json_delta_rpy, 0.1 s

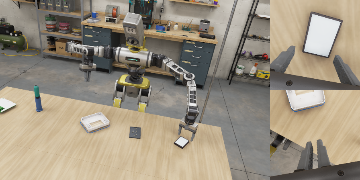R 380 -277 264, 20 0 -98, 71 -69 15, 11. L 515 487 44, 0 1 -100, -46 -89 -1, 84. Base. Camera 1748 286 1036, -86 -13 -49, -20 98 9

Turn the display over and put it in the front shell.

{"left": {"position": {"x": 0.9, "y": -0.2, "z": -2.0}}}
